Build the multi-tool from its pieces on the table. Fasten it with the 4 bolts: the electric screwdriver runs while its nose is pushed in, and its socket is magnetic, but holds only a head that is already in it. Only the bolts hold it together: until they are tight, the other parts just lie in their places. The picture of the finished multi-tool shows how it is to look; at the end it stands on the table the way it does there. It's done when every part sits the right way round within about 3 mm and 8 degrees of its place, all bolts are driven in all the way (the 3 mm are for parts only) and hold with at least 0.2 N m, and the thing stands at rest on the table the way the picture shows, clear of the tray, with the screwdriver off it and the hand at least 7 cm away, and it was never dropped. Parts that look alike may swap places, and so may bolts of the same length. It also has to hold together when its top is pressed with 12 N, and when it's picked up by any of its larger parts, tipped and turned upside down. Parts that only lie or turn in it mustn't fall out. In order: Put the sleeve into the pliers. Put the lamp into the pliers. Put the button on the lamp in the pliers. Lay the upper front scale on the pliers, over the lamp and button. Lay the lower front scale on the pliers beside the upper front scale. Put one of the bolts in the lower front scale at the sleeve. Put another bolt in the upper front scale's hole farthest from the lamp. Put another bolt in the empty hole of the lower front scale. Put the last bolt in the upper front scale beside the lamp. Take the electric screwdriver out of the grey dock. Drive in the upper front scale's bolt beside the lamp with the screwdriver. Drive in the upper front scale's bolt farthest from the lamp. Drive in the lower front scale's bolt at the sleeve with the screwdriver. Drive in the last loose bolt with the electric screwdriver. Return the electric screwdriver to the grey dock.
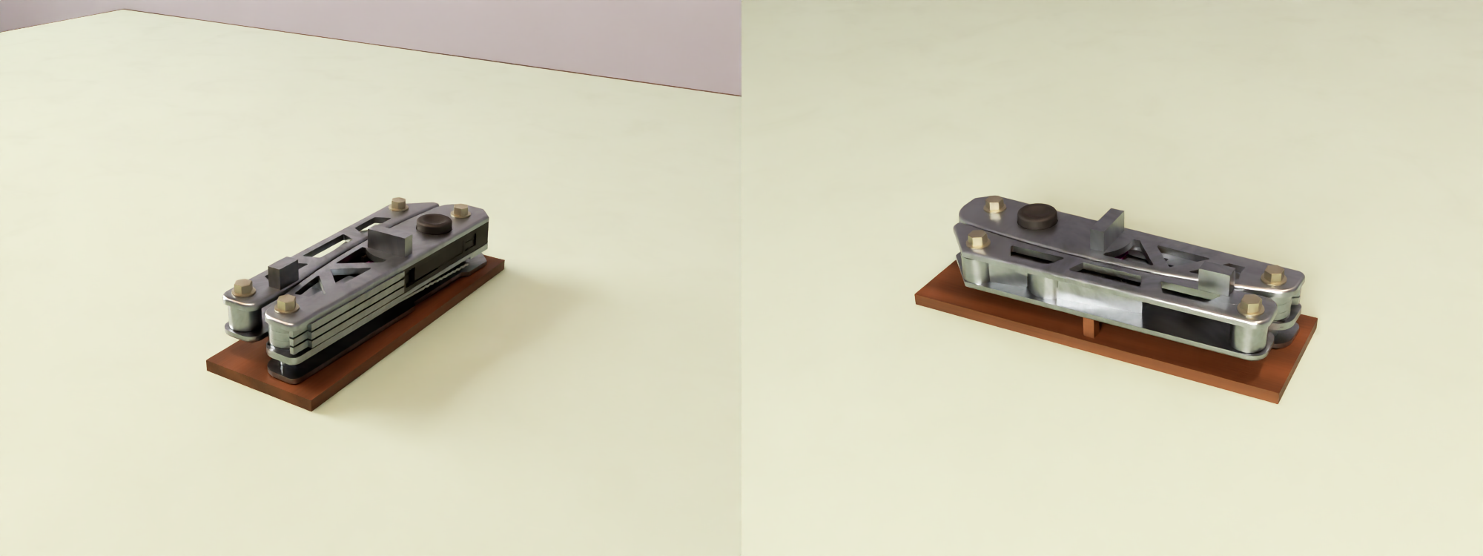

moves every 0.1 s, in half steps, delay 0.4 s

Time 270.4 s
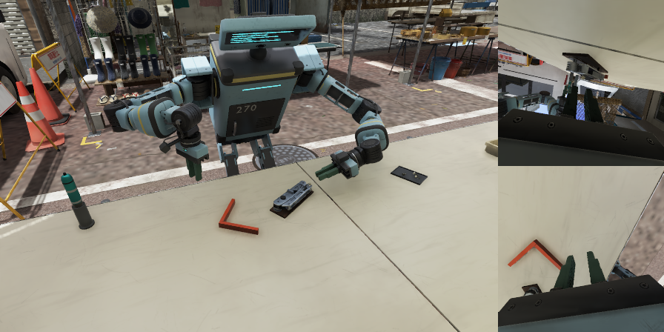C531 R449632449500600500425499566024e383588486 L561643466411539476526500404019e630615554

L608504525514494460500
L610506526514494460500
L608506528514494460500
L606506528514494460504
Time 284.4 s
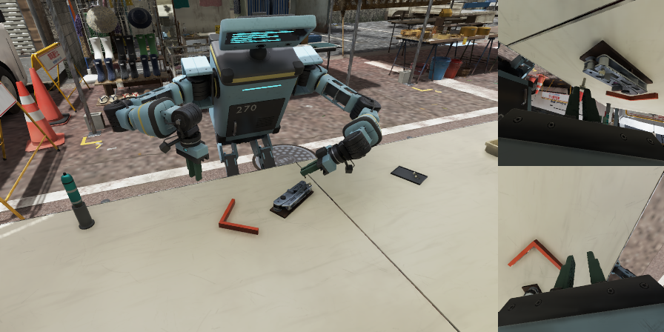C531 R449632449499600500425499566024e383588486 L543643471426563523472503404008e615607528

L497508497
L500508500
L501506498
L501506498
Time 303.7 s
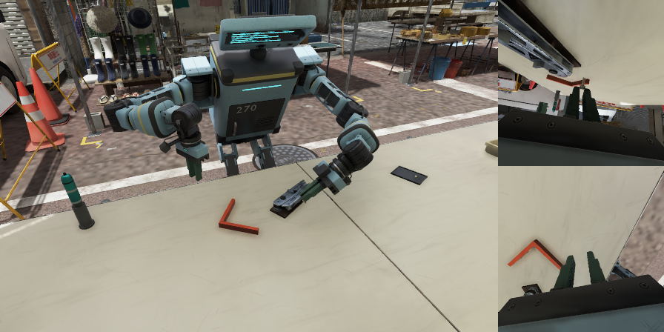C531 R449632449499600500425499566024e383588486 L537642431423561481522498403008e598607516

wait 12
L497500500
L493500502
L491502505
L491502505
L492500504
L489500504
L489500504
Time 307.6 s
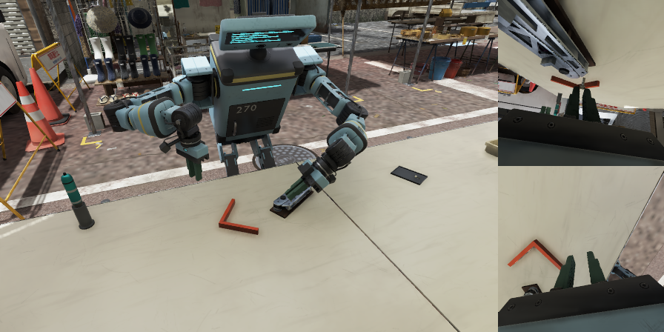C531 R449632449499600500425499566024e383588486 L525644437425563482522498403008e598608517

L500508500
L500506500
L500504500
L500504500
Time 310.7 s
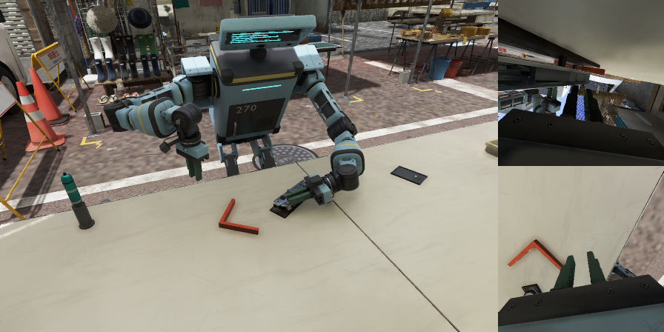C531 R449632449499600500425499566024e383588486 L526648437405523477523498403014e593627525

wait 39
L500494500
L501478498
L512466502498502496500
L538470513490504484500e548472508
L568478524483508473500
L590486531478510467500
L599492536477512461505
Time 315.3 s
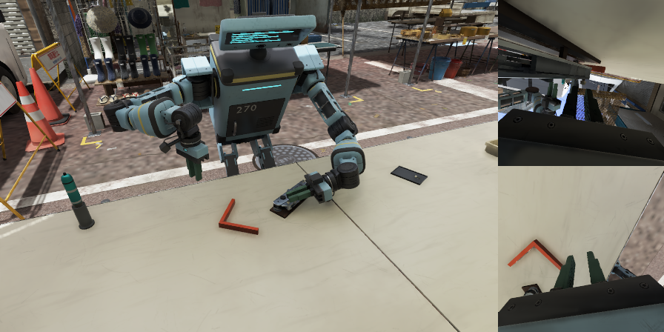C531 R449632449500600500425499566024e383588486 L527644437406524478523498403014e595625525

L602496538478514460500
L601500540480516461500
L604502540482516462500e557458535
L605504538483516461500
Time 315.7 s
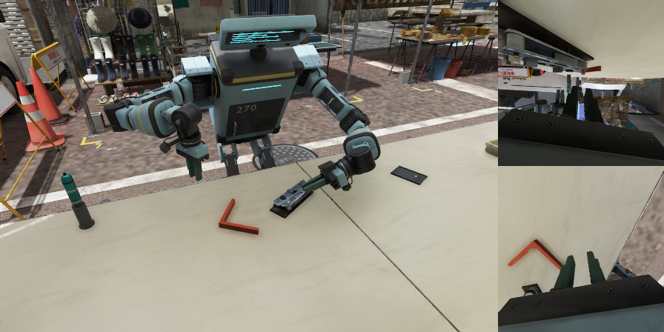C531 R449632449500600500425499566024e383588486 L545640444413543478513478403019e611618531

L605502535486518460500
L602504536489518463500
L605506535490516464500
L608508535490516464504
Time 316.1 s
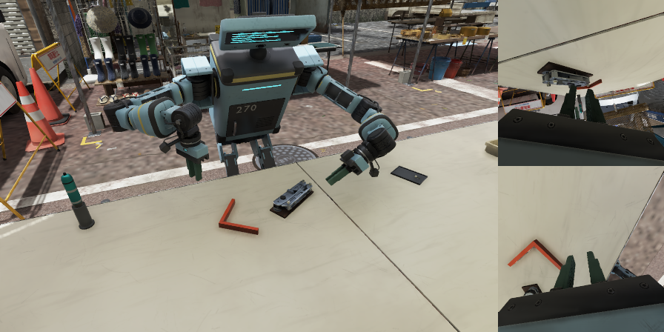C531 R449632449500600500425499566024e383588486 L568640453426565480493463407019e623609539

L608508535493516464500e529468531
L608508535498516465497
L608508535499516466500
L608510538498516468500
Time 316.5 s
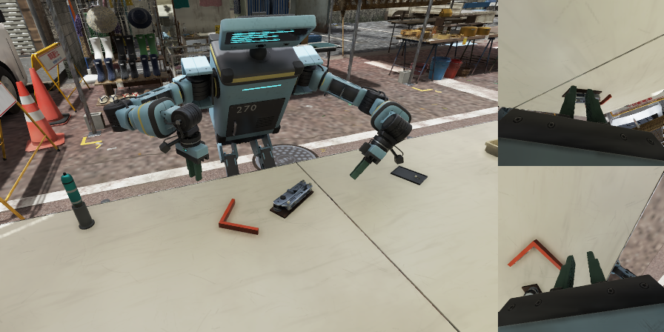C531 R449632449500600500425499566024e383588486 L592642460445581482471460413023e631603547

L608512538501516470500
L609510536504516470500e512476520
L606510537505516471500
L605510538507514472500
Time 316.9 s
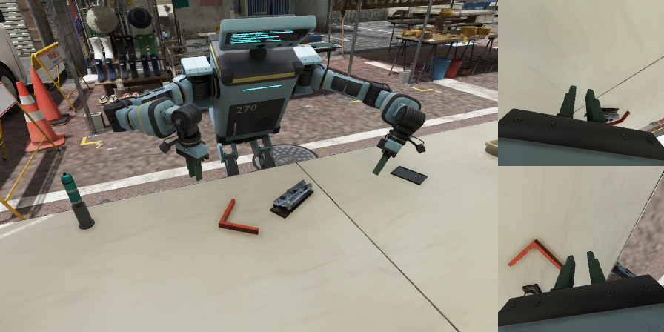C531 R449632449500600500425499566024e383588486 L616644469465593485451469419020e636598553

L602514536508512473500
L596514531508512478500
L580516528508510481500
L561516523507508485500
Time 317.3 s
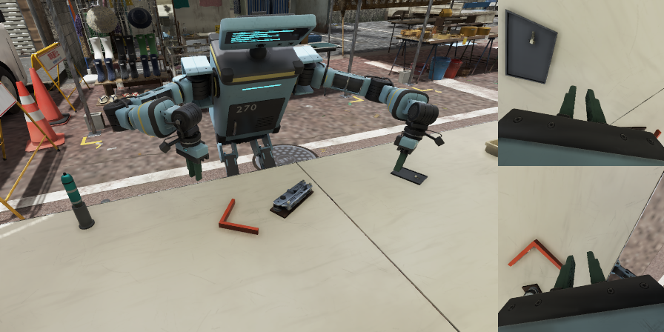C531 R449632449500600500425499566024e383588486 L639646477485599492436484425020e638594558

L538516513505504491500
L521516506504502495500
L509510502
L502504501
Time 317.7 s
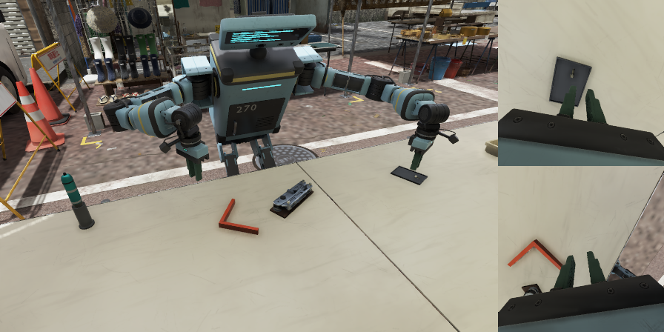C531 R449632449500600500425499566024e383588486 L657649483498600498429498430020e638593559

hold
hold
hold
hold
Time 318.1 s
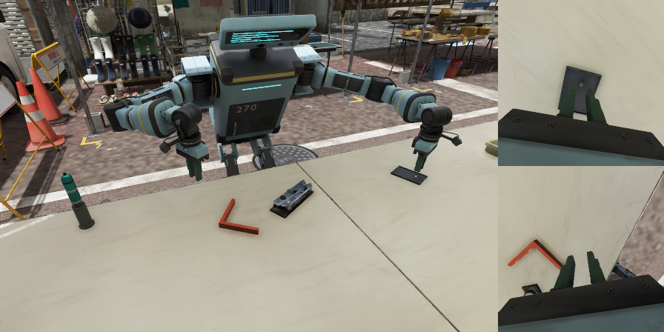C531 R449632449499600500425499566024e383588486 L660651484500600500428500430020e638594558

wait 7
L500502500500500500496
L496508502
L493514505500502500494
L492520507e504500511
L495524506
L496522505
L495522503
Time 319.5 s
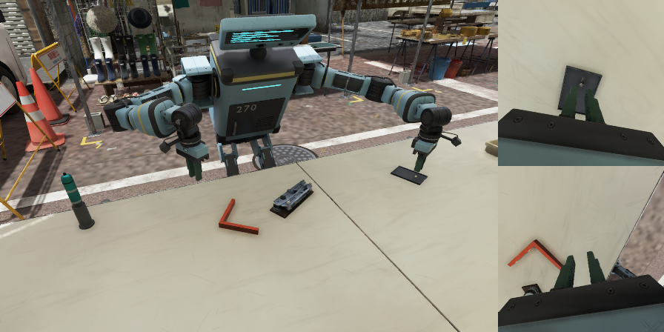C531 R449632449500600500425499566024e383588486 L659653485500600500428500430014e638594559

L497518500
L500514500
L500508500
L500504500
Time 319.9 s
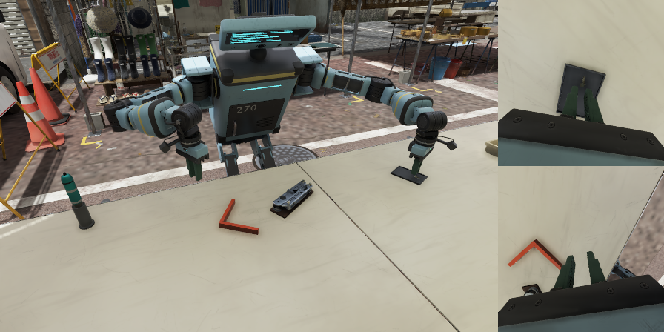C531 R449632449500600500425499566024e383588486 L658657486500600500428500431014e639595560

hold
hold
hold
hold
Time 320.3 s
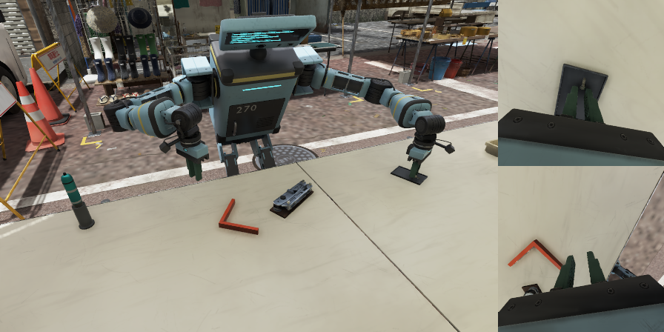C531 R449632449499600500425499566024e383588486 L658660486500600500428500431014e638596560

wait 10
L500500500500500500486
hold
hold
hold
hold
hold
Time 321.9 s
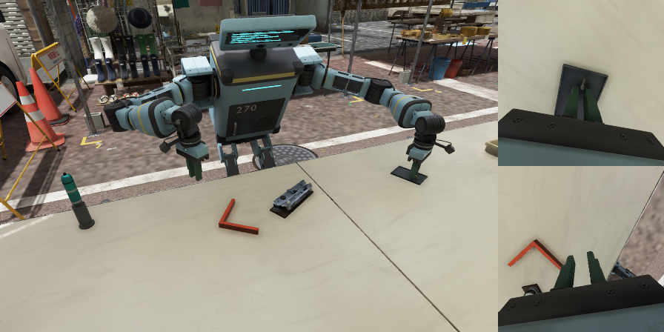C531 R449632449500600500425499566024e383588486 L658660486500600500428500431008e638596560

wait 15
L500490500500502500500
L498474499
L481466495500516497500
L456468491501536493500
L440474485502550491500
L431480483503556490500
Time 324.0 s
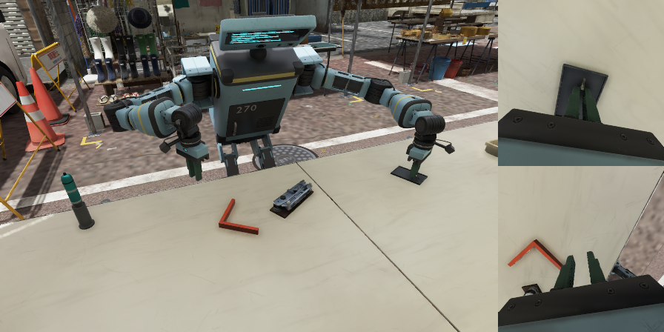C531 R449632449499600500425499566024e383588486 L658658486501600500427500431008e639595560

L427486482502560488500
L427488482502562488500e496492486
L427488482504562488500
L425490481503562487500
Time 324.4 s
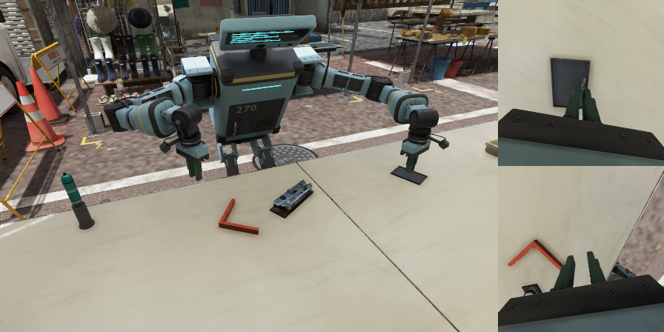C531 R449632449499600500425499566024e383588486 L648652483506600500411505455008e639594560

L425494481502560488500
L427492480502560488500
L428492481502562488500e490494471
L427494482503562487500
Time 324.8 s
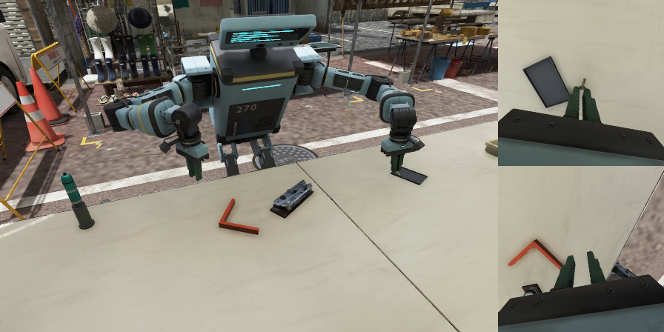C531 R449632449499600500425499566024e383588486 L632649479515599497401515501008e638593556

L425494481503560487500
L423494477501560486500
L422496479501560486500
L422494479500560484500e479492463
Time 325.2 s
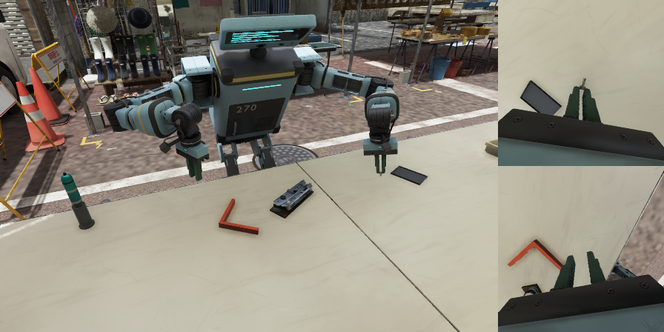C531 R449632449499600501425499566024e383588486 L615648475521597489414524545008e635592550

L423494477498560483500
L423494477498560483500
L422496479498560483500
L422494479498560483500
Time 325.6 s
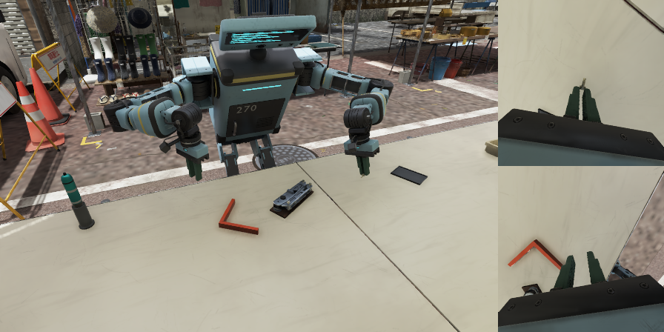C531 R449632449499600500425499566024e383588486 L598646470525595480447531579008e631592542

L421494480497560482500
L418494478495558481500e464486458
L416492477495558478500
L416492477495558478500
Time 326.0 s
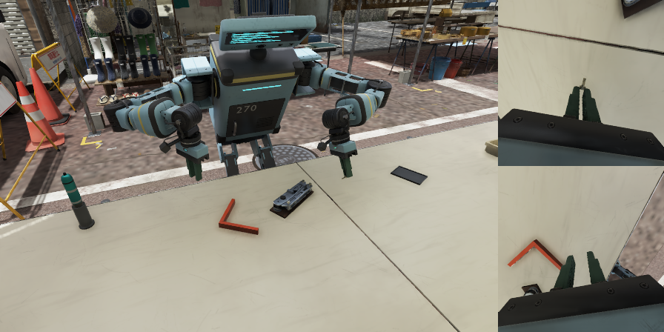C531 R449632449499600500425499566024e383588486 L581645465525591467492536593008e625591533

L417494479492558478500
L418494478490558477500
L416494477489556476500
L413496477489556476500e453482465
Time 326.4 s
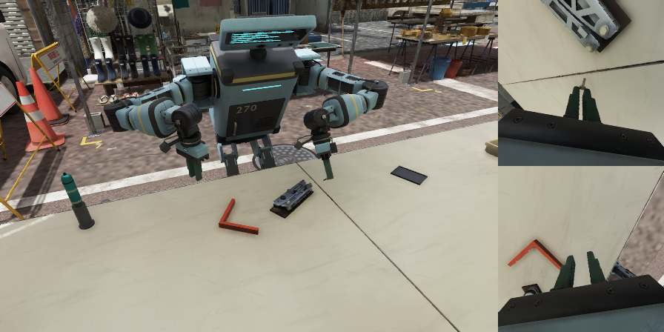C531 R449632449499600500425499566024e383588486 L563644460521586454539536585008e616588524

L413496477486554476500
L413496477484554475500
L415498478483552473500
L417498479482550475500
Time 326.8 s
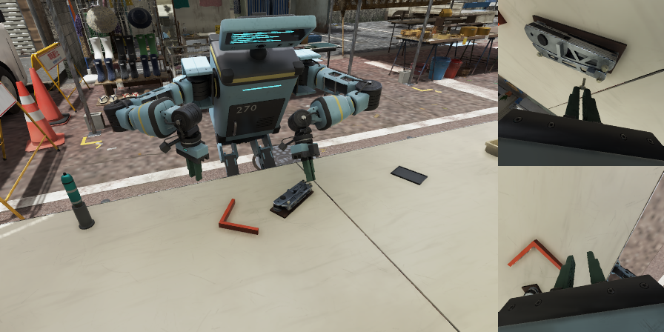C531 R449632449499600500425499566024e383588486 L545642455513579440577530557008e606586516

L424498480482544478500
L434498483483536479500
L450500488487528484500
L464502494490518490500
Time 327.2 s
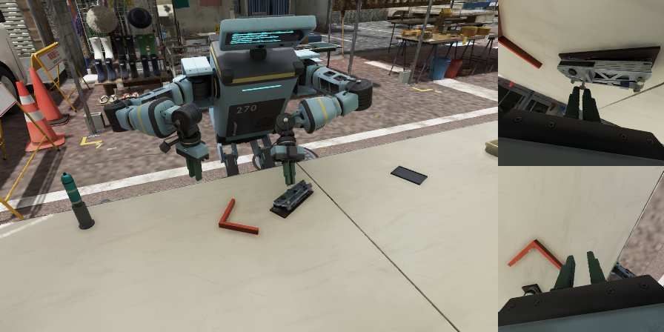C531 R449632449499600500425499566024e383588486 L526642450501569428597517518008e595583510

L480502497494510495500
hold
L500500500
hold
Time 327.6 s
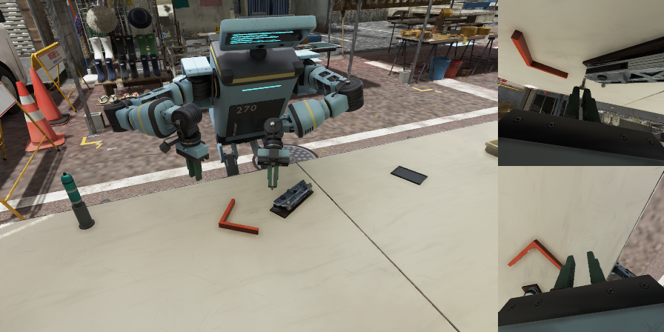C531 R449632449499600500425499566024e383588486 L513642447492561421600503492008e587583507

hold
hold
hold
hold
hold
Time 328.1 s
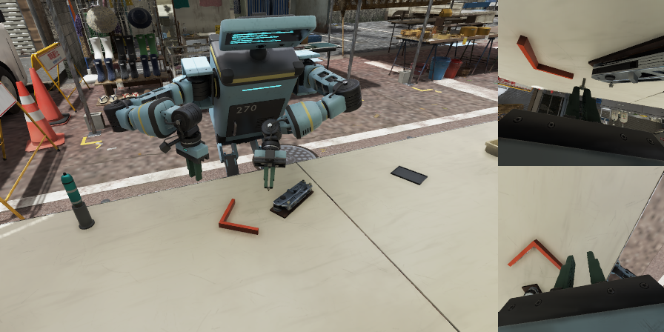C531 R449632449500600500425499566024e383588486 L511642447490560421599501489008e587583507

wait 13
L503500497
L505500494503500500500
L508500491e502490501
L508500491
L509500492
L509502492
L506500492
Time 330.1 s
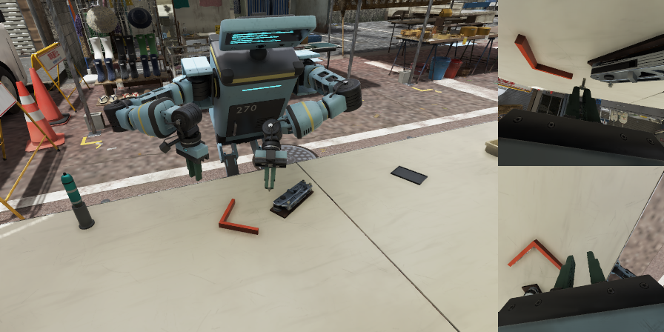C531 R449632449499600500425499566024e383588486 L512642446490561421599501489008e587582507

L506500492
L506500492503500500500
L506500492
L505498491
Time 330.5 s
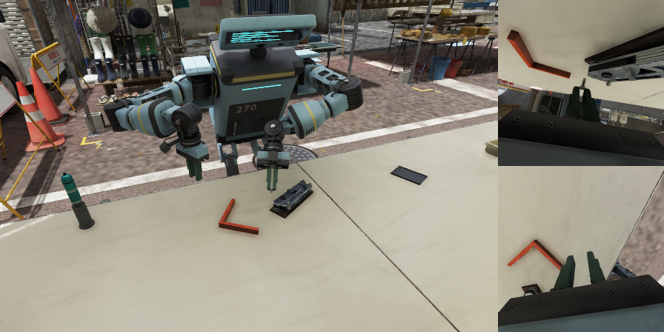C531 R449632449499600500425499566024e383588486 L513642444490561421599501489008e588582507

L508500491
L506504492
L506506492
L506504492
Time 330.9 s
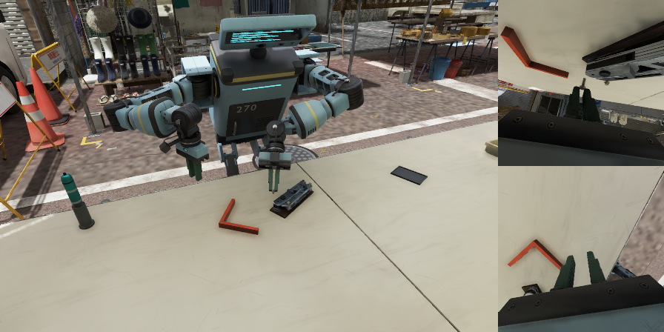C531 R449632449500600500425499566024e383588486 L515642442490562422599501489008e589581508

L508504493503500500500
L508506493
L506504492
L506506492
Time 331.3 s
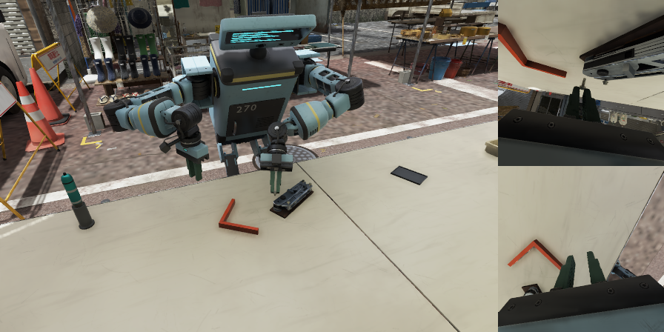C531 R449632449500600500425499566024e383588486 L516643440490562422599501489008e589581508

L506506492
L505506494
L503506497
L500508500
